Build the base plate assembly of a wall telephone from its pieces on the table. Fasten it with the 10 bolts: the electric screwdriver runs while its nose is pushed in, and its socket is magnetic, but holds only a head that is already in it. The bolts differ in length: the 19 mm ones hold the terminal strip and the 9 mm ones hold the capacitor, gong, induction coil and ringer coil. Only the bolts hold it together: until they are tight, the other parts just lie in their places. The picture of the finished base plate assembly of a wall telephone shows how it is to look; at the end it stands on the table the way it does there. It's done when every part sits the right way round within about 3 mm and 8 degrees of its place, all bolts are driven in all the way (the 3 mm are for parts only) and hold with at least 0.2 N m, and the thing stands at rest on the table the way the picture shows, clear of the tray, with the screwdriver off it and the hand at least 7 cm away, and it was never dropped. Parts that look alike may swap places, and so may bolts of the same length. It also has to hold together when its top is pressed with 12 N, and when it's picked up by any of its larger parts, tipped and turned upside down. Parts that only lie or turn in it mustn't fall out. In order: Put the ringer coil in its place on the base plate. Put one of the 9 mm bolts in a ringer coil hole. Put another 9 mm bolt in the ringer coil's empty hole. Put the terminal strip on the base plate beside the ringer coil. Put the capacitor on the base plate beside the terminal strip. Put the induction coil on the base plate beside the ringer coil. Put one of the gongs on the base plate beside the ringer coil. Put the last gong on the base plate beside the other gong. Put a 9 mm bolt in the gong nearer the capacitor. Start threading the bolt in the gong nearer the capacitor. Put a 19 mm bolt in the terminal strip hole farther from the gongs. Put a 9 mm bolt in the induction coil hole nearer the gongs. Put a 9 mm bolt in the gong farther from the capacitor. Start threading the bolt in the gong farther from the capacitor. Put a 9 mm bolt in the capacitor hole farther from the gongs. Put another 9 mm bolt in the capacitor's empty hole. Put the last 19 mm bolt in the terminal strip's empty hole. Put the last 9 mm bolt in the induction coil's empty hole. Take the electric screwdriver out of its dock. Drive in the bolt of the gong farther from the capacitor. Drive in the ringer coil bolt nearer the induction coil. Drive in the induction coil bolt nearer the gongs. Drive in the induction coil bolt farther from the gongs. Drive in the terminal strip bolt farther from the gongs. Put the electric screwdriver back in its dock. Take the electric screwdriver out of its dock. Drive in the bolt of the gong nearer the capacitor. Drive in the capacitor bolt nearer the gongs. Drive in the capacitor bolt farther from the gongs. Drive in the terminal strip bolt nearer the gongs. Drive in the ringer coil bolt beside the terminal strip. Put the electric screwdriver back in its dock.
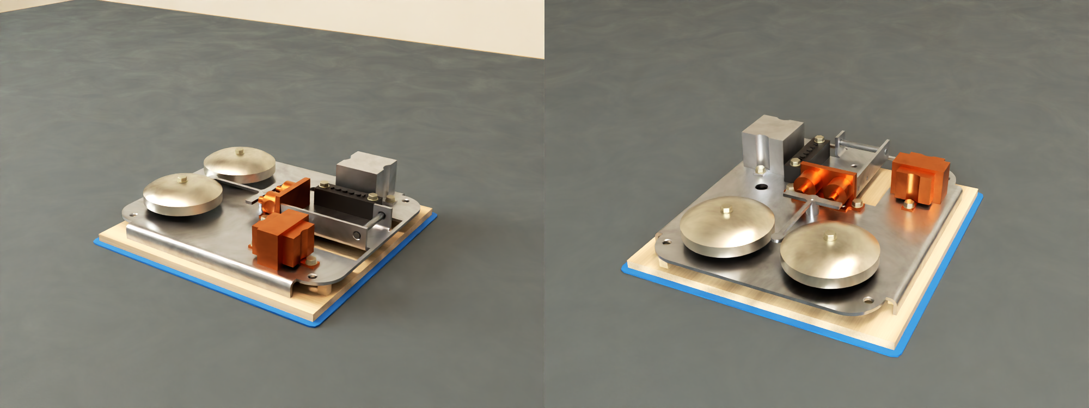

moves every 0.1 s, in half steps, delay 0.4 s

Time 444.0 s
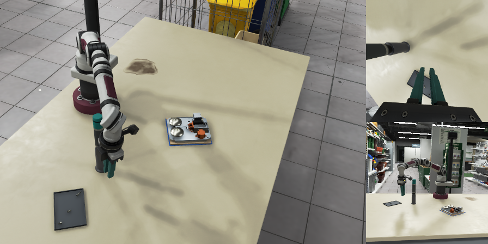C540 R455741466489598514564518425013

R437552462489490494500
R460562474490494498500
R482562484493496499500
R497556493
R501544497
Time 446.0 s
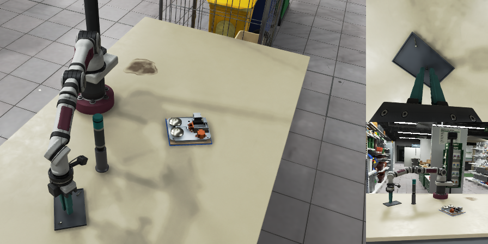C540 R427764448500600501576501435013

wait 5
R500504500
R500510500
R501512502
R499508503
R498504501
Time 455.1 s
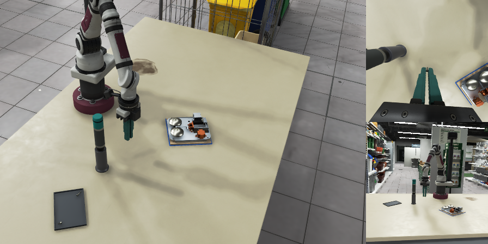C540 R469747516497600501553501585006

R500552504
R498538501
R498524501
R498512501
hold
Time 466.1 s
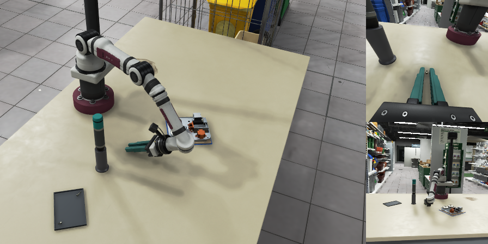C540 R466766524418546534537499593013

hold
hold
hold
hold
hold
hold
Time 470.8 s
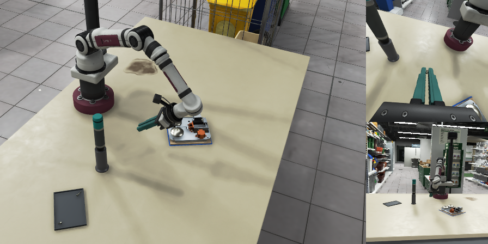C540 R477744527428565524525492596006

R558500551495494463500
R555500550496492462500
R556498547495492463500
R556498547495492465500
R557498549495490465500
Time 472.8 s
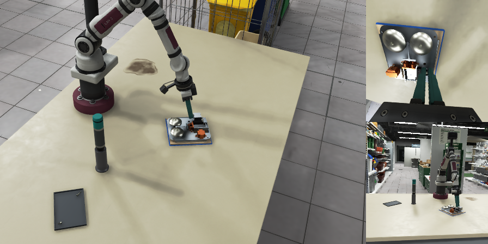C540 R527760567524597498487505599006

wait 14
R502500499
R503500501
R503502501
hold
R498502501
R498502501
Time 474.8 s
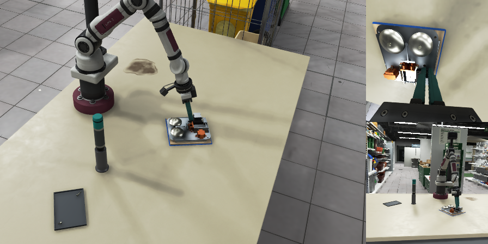C540 R527761567524597498487505599006

hold
R500502500
R500504500
hold
R500502500
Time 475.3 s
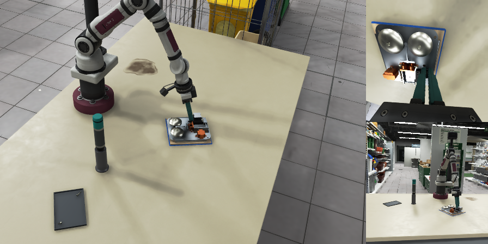C540 R527762567524597498487505599006

R500502500
hold
hold
hold
hold
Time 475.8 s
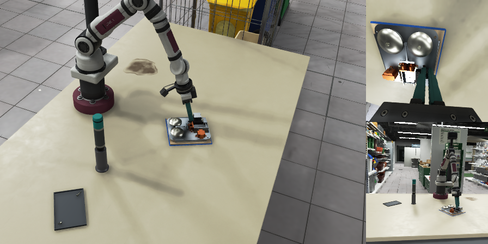C540 R527763567524597498487505599006

hold
hold
hold
hold
hold
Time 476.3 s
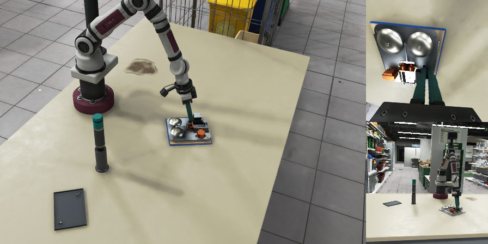C540 R527763567524597498487505599006

hold
hold
hold
hold
hold
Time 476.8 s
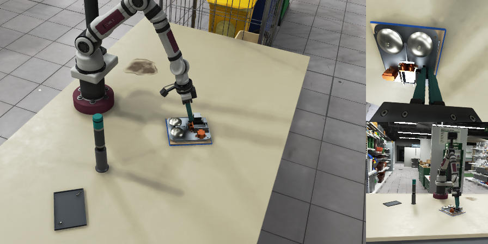C540 R527763567524597498487505599006

hold
hold
hold
hold
hold
hold
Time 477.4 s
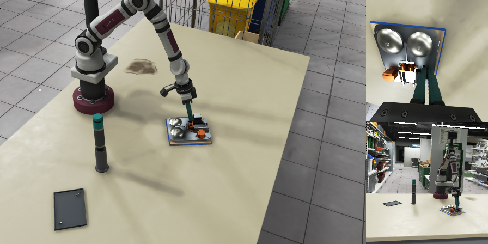C540 R527763567524597498487505599006

hold
hold
hold
hold
hold
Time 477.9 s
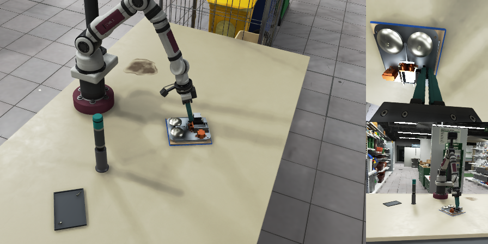C540 R527763567524597498487505599006

hold
hold
hold
hold
hold
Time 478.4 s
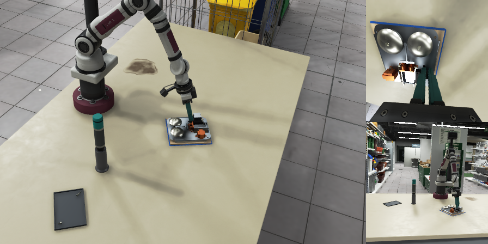C540 R527763567524597498487505599006

hold
hold
hold
hold
hold
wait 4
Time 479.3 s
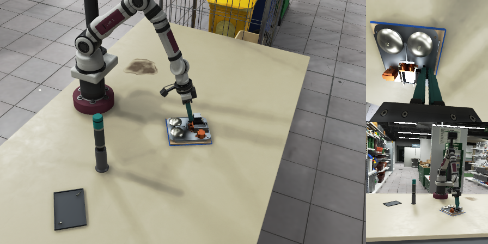C540 R527763567524597498487505599006

R500500500500500500515
R500500500500500500505
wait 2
R500498500
R496484502
R493468503
R493452503
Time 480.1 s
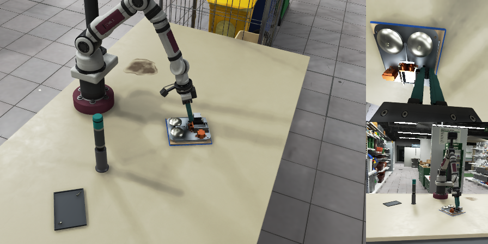C540 R527763567524597498487505599011

R491440500501498502500
R484434479498492505500
R473434453493486510505
R460450430493482514500
R453468414494480516500
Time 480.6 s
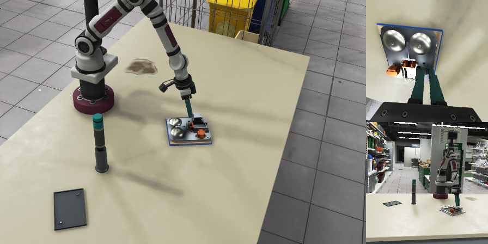C540 R526756567524597498487505599011

R452482407495478518500
R454492407497480517497
R448500407499482513500
R441502406501482513500
R438506409501482513500
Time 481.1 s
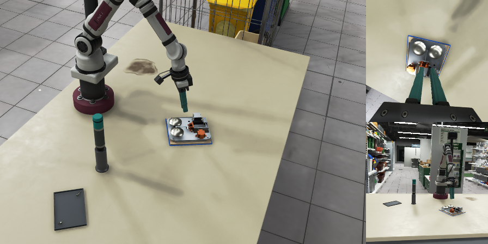C540 R519742556518598497475507597016

R437508412500482511500
R433506414501482508500
R434502415502482505500
R437502416501482506500
R437504416500482504500
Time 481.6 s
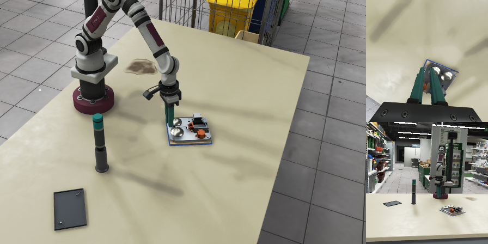C540 R503740528505600500455502589013

R437502416501480502500
R438500418501480502500
R434498420498482501500
R428498422498482501500
R423500425498480501500
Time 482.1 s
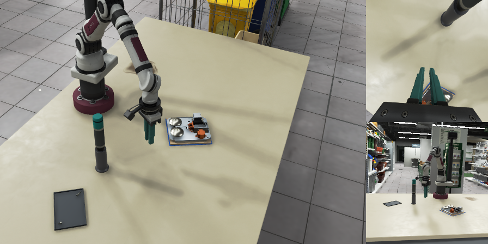C540 R486741506500600504441497580013

R420500428497480499500
R416502434497482499500
R413506438496482500500
R412512445496480500500
R411520452496478500500
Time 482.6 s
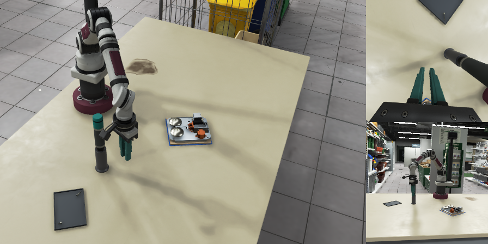C540 R468741485500600505427497568013

R411534458494478501500
R417550465492480501500
R441562476494486501500
R467566484496490502500
R484562494
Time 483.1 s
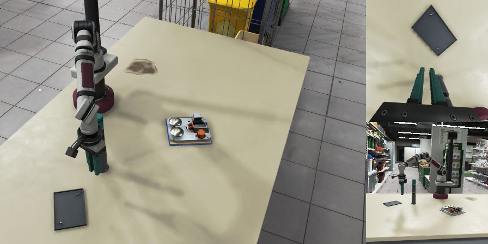C540 R444743469501600503416499554013

R496554500
R499538503
R499524503497500499500
hold
hold
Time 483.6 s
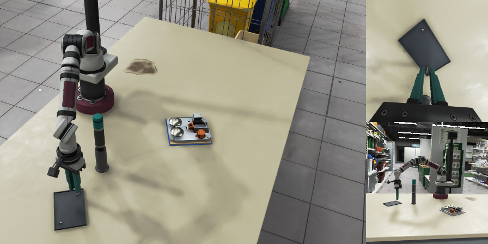C540 R431758463500600500410501543013

hold
hold
hold
hold
hold
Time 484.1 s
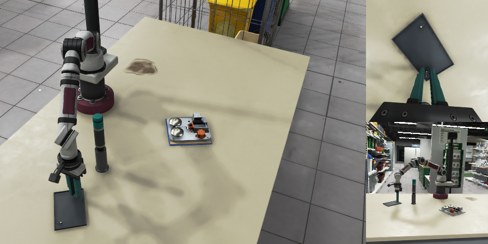C540 R431764464501600498410501543013

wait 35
R500502500
R500506500
R501510502
R501510502
R500508500
R500506500
hold
hold
R500500500500500500487
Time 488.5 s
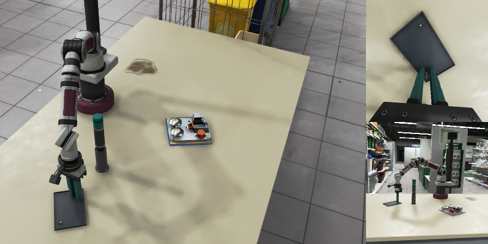C540 R431766464501600499410501543013

hold
hold
hold
hold
hold
hold
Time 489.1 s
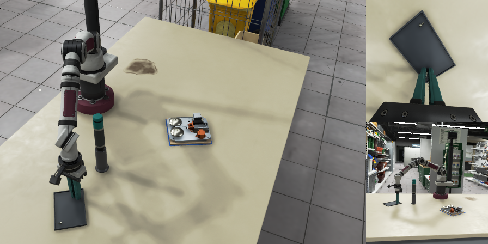C540 R431767464501600498410501543006

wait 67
R500494500
R499482498
R499464498
R500448500
R511436500499494503500
R528432499493486505500
R546438499487480506500
R555452502485474505500
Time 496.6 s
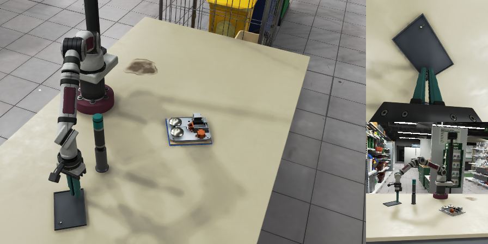C540 R431763464501600498410502543006

R564468507484472503500
R570482510482472504500
R573492516481472502500
R574502524481470497500
R576506532482470495500
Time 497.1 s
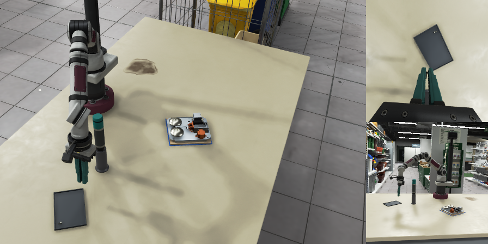C540 R439746464497599489404501529006

R573504536482472493500
R575504541482472493500
R583504549483472490500
R582502556484472488500
R574500559485472487500
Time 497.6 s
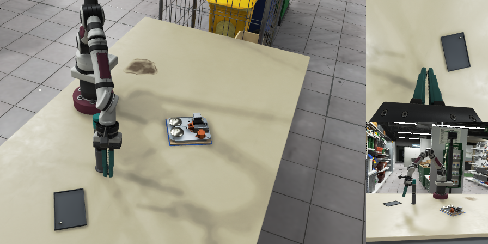C540 R459744469502596471400503502006

R564502555488474488500
R548502544487478490500
R545502541489480490500
R548502549489478490500
R552502558488472488500
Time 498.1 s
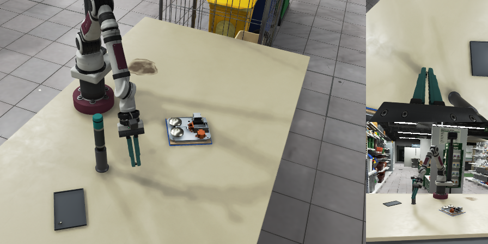C540 R481745483520588457404509475006

R552502562487470486500
R548500560488470483500
R546496559488468483500
R545492561488468483500
R543490562488468483500
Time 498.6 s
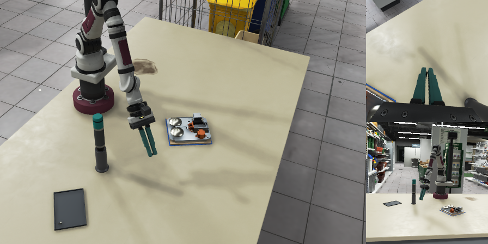C540 R493744496538580453413513453006

R539490564488468483500
R535488565490468483500
R533486564490468483500
R531486561492468482500
R530486559491468480500
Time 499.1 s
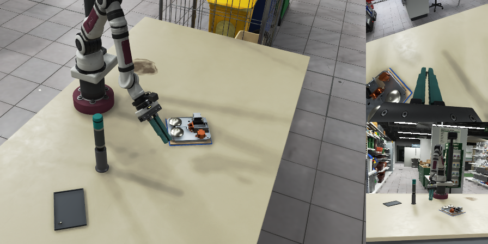C540 R505743510559568457430517431006

R529488561491470480500
R529490561491470480500
R530490559491468480500
R530490557491468480500
R528492553491470480500
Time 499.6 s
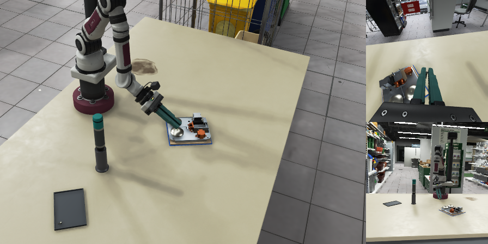C540 R515738529581551472459517411006

R527496547489472481500
R528502544488472479500
R529508542488472479500
R525516541487472480500
R519526542487474480500
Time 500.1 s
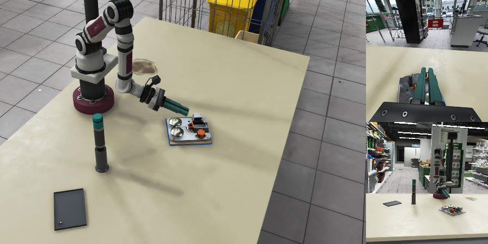C540 R523735545594534493488513402006

R512538536490478483500
R506550528494484487500
R501554517497492493500
R499552507
R499542503
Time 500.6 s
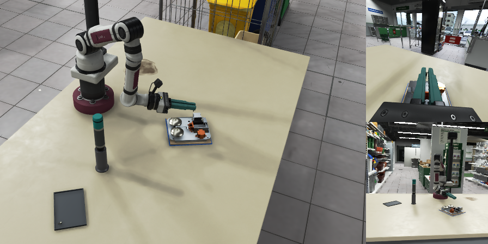C540 R530738557598515514515500401006

R500530500
R500516500500500500500
R500506500
hold
hold
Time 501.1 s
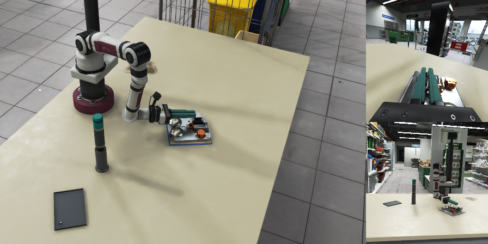C540 R530752562597509521522496402006

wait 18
R500502500
R500504500
hold
R501502502
hold
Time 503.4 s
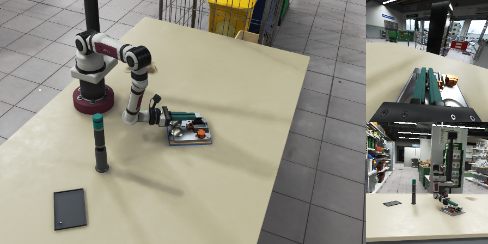C540 R530754562597509521522496402006

R500502500
R499502498
R501502497
hold
R500502500
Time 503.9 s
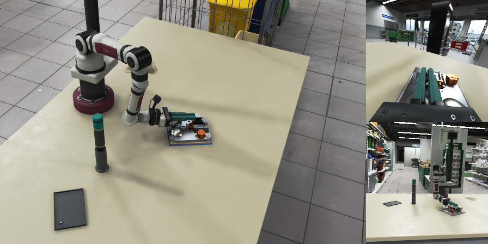C540 R531754562597509521522496402006

R500504500
R500506500
R500506500
R500506500
R501504502
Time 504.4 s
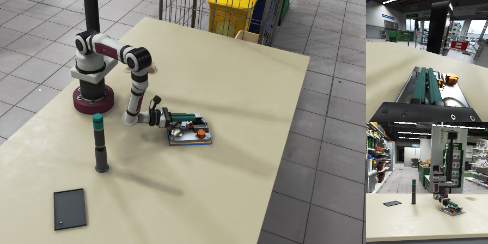C540 R531755561597509521522496402006

R501502502
hold
hold
hold
hold
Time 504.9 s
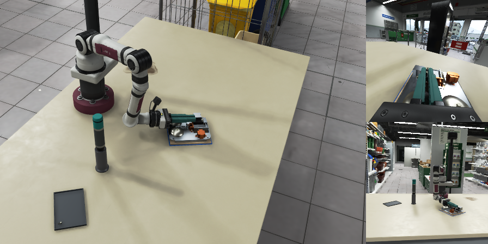C540 R531756562597509521522496402006

hold
hold
hold
hold
hold
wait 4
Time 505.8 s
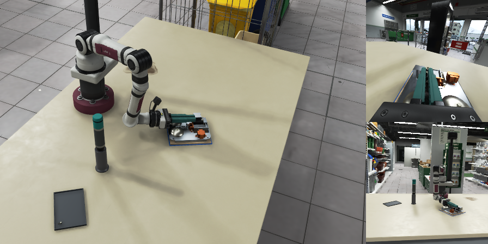C540 R531757562597509521522496402006

hold
hold
hold
hold
hold
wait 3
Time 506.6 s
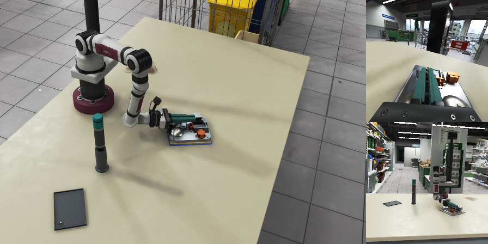C540 R531757562597509521522496402006

hold
hold
hold
hold
hold
